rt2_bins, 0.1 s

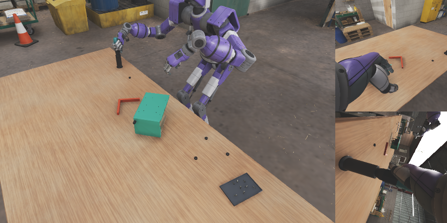R 568 -400 154, 93 -7 -37, 10 99 7, 0, tips 55 100 78, 23 69 100, 5 59 97, -12 52 87. L 502 244 256, -18 -40 -90, -97 22 10, 38, tips 15 -20 125, 21 -73 126, 4 -73 126, -13 -74 122. Base. Camera 1150 1073 845, -45 -61 -65, -80 60 0

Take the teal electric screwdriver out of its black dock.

0 128 128 130 128 128 128 255 128 128 128 128 127 128 128 128 128 128 127 127 128 128 128 128 128 128 154 128 128 128 128 128 128 128 128 128 128 128 128 128 128 128
